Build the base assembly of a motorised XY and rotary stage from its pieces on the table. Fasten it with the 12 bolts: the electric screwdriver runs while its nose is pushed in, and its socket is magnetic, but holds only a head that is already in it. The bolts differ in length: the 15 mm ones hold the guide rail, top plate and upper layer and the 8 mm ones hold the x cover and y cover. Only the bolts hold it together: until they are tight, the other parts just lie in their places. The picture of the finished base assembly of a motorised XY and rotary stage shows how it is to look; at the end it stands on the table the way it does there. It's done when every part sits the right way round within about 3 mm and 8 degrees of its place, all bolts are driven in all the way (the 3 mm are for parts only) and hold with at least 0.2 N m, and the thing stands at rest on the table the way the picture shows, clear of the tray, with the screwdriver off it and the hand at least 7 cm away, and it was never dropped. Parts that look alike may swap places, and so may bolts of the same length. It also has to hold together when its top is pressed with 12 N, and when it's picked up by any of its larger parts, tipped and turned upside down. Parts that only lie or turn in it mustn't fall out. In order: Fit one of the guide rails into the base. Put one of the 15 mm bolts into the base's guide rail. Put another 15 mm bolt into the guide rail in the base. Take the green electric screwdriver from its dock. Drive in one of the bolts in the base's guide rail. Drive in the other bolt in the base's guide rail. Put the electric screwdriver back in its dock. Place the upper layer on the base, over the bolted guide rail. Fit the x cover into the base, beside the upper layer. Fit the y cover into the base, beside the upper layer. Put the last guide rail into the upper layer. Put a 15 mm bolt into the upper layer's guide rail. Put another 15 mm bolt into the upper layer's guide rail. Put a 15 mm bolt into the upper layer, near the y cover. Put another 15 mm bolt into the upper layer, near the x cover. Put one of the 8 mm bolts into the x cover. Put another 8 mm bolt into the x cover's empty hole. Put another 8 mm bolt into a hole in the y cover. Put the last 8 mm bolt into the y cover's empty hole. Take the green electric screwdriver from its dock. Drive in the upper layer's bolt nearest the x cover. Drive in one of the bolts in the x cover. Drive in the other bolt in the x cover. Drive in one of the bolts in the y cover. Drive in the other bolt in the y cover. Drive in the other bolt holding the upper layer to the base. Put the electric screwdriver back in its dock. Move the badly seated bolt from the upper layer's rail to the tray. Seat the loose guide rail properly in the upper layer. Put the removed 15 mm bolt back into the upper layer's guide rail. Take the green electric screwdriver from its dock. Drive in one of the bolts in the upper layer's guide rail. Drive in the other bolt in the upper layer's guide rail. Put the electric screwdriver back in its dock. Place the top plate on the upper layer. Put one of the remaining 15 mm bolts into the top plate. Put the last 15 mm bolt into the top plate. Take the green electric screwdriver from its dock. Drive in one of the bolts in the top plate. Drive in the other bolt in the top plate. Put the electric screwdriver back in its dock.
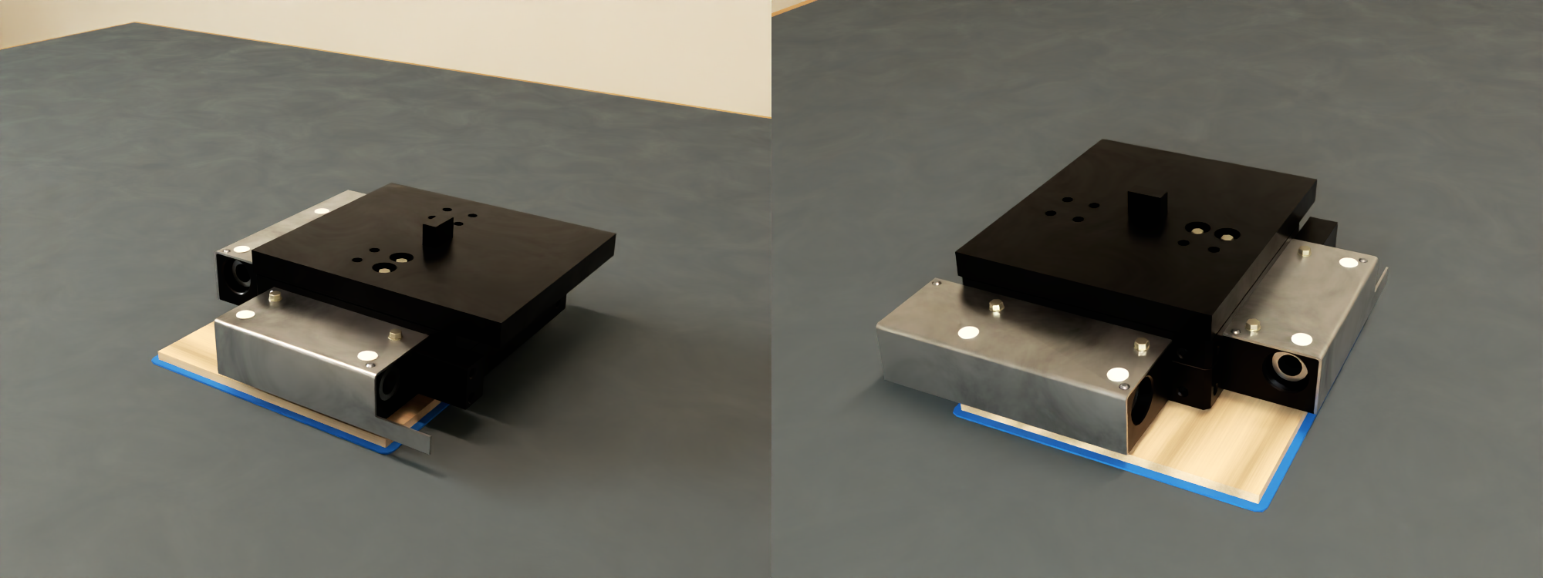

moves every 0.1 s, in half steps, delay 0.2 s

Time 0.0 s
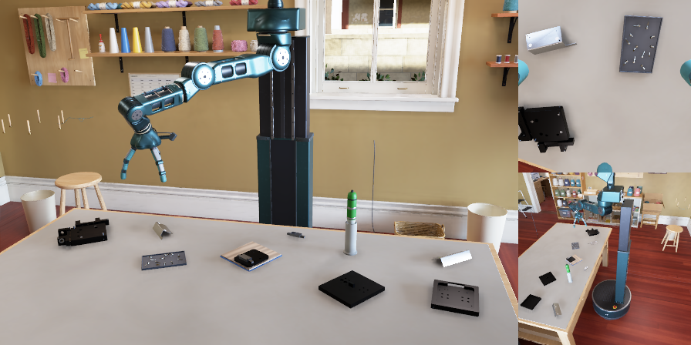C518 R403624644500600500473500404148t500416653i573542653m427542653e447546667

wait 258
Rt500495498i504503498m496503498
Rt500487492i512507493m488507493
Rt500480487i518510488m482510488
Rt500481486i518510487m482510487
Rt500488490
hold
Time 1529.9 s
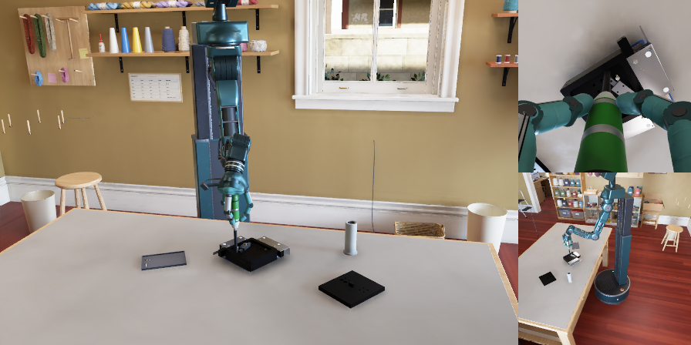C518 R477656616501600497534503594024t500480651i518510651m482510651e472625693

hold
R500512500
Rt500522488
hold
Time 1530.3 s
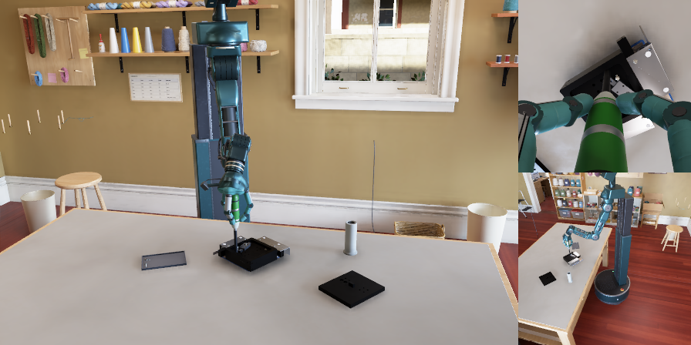C518 R477656616501600497534503594024t500479651i518511651m483510650e472625694

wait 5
R500514500
hold
hold
hold
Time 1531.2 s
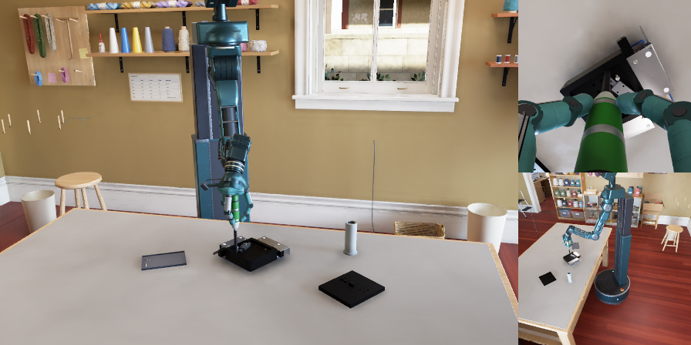C518 R477656616501600497534503594024t500480651i518510651m483510650e472625693

hold
hold
hold
hold
hold
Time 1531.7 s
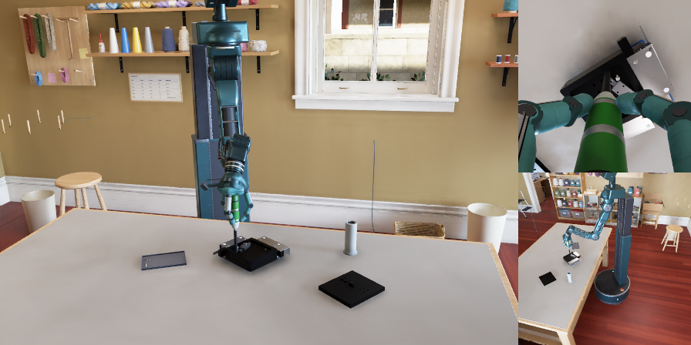C518 R477656616501600497534503594024t500480651i518510651m483510650e472625693

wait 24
R499504502
R499486502
R508470501500498500500
R523458501500494500500
R546454507500490500500
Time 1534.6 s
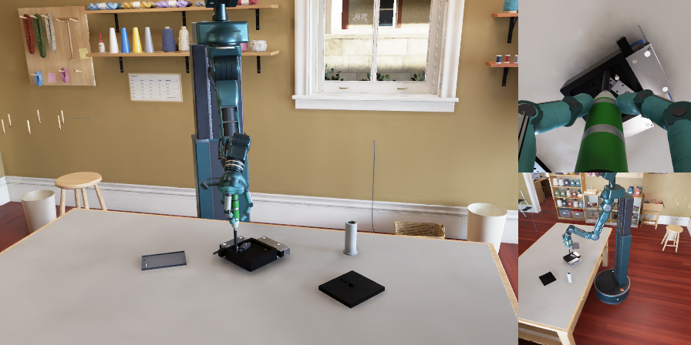C518 R477655616501600497534502594024t500479651i518510651m483510651e472625693

R571458513500482500500
R594464517500476500500i472483480
R604466516500474500500i472483480
R605468514500476500500i472483480
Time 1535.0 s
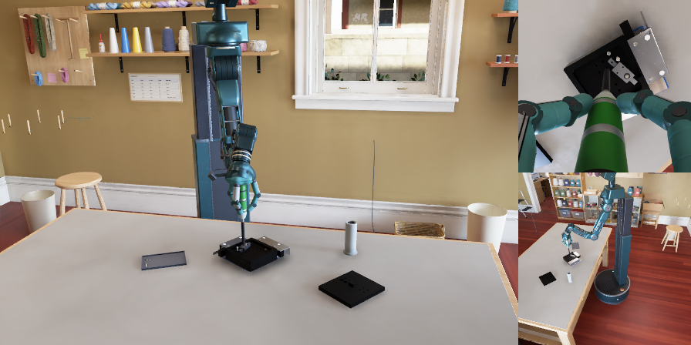C518 R485647617501600497527502596024t500479651i518510651m483510651e476623691

R605470514500476500500i472483480
R603472513501474498500i472483480
R602474517501474498500i472483480
R602474517501474498500i472483480
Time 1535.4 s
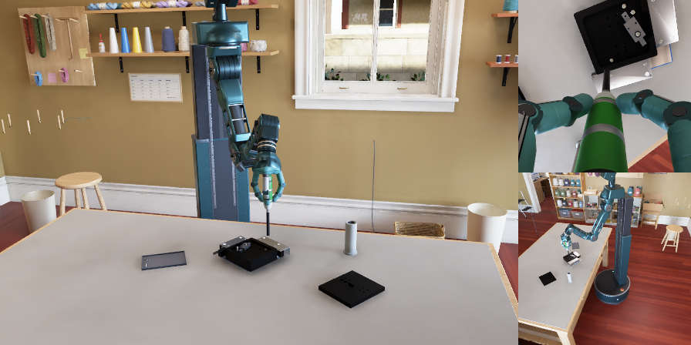C518 R507640620501600497510503599024t500479651i518510651m483510651e485621688

R604476516500474500500i472483480
R605476514500474500500i472483480
R606478517501474498500i472483480
R606482517501474498500i472483480
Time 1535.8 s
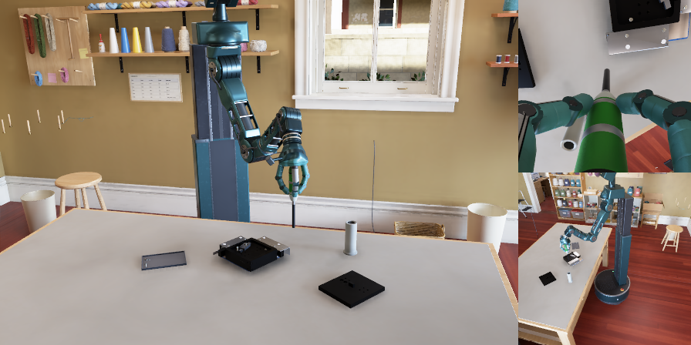C518 R528636623502600498491502600024t500479651i518510651m483510651e495616686

R606486517501474498500i472483480
R606486517499476497500i472483480
R608486517499476497500i472483480
R600488517498476499500i472483480
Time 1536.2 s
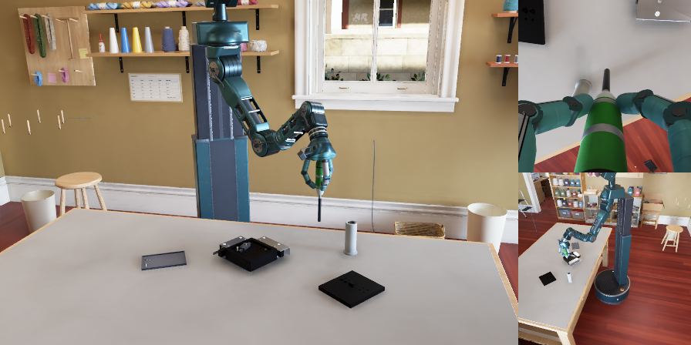C518 R550632627502600499473502596024t500479651i518510651m483510651e506610685

R588494515500478500500i472483480
R564506511501484498500i472483480
R532520504i472483480
R508526501499496497500i472483480
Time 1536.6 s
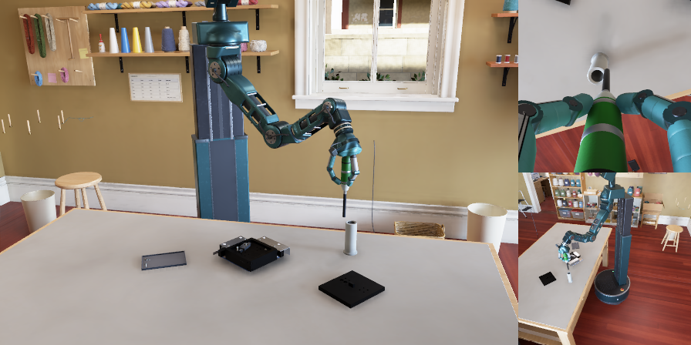C518 R571631630502600499457502590024t500479651i518510651m483510651e516602685

Ri472483480
Ri472483480
Ri472483480
R500498500i472483480
